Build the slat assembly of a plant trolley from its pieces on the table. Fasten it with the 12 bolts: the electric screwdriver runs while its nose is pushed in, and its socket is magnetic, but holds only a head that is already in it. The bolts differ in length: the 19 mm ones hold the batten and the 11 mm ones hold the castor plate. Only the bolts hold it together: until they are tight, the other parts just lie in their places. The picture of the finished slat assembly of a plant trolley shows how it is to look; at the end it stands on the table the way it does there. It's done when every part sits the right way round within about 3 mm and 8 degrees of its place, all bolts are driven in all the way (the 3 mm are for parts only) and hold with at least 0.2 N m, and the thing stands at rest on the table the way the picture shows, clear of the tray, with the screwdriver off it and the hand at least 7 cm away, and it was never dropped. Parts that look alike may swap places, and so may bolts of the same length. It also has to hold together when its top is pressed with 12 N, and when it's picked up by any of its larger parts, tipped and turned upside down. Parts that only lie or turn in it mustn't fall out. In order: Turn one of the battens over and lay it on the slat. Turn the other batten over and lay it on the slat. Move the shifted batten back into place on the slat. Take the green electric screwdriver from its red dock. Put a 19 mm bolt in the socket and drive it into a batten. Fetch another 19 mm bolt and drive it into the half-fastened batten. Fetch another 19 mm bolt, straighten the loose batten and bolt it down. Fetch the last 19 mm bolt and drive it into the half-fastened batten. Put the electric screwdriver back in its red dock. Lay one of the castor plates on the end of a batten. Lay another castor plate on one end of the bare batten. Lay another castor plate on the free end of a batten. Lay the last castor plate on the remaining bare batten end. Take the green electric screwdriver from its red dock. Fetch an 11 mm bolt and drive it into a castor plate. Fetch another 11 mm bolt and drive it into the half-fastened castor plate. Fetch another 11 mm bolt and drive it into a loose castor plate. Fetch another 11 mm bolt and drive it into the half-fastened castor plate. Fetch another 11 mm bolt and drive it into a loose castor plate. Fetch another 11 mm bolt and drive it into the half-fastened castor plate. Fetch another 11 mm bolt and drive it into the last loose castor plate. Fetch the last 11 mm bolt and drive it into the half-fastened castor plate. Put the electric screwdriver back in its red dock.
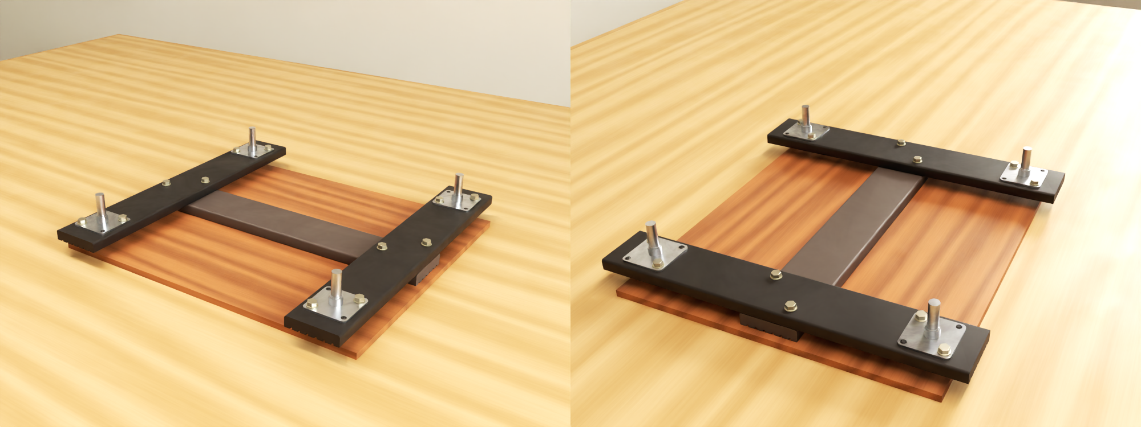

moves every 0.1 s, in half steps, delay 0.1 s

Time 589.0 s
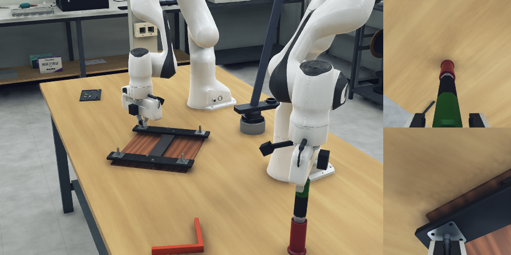C523 R448687704499600499571500429007e468545768 L562649514497600500538501593050e606538607

L500520500
L500516500
L500510500
L500506500
L500502500
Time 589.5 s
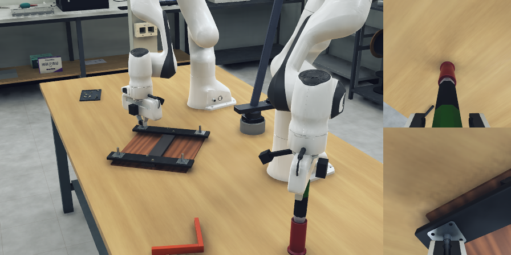C523 R448687704499600499571500429007e468545768 L562654514497600500538501593050e603538604

hold
L500500500500500500460
L500500500500500500460
L500500500500500500460
L500500500500500500463
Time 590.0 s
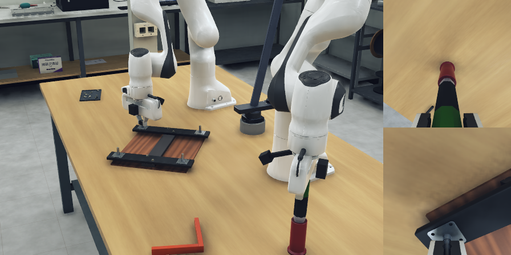C523 R448687704499600499571500429007e468545768 L562654514497600500538501593030e602538604

hold
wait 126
R500502500501500498519
hold
R500502500500500500500
hold
